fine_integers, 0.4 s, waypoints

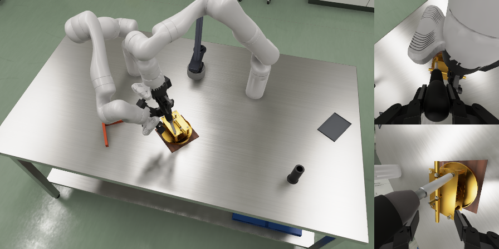R 436 -42 159, -55 37 -75, 56 -50 -66, 60. L 469 -18 294, -4 16 -99, -50 -86 -12, 34. Camera 1139 257 1235, -54 -15 -83, -25 97 -1
43579,-4159,15921,-22401,-10480,4860,6030,46928,-1848,29420,-28889,7718,1264,3387

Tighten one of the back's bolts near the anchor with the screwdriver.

43579,-4159,15924,-22399,-10477,4854,6029,47147,-2308,29113,-28698,7641,1431,2409
